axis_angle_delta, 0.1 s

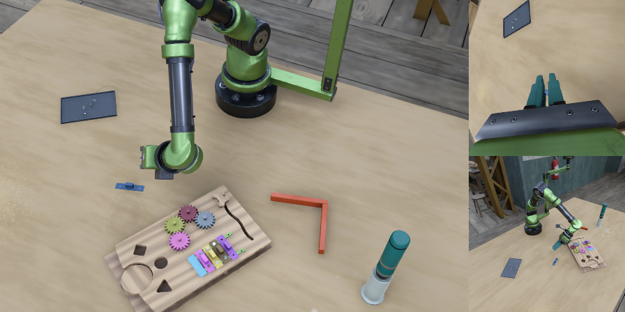R 353 -82 77, -30 -61 -73, -60 72 -36, 12. Camera 936 397 993, -57 -26 -78, -42 91 0

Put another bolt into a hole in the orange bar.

position: -1.5 -3.1 0.2; rotation: -0.51 -0.36 -0.78 17.2
